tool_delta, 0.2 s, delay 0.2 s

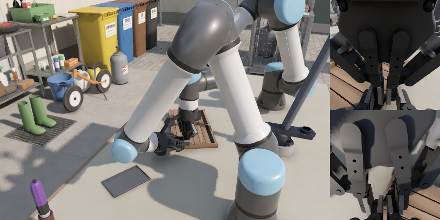R 78 642 956, -3 100 -1, -48 -1 88, 4. L 61 646 945, 79 34 52, 55 0 -84, 31. Camera 1454, -1 47 88, 100 2 0

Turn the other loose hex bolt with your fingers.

R492500520500497500496 L500500500500500500469
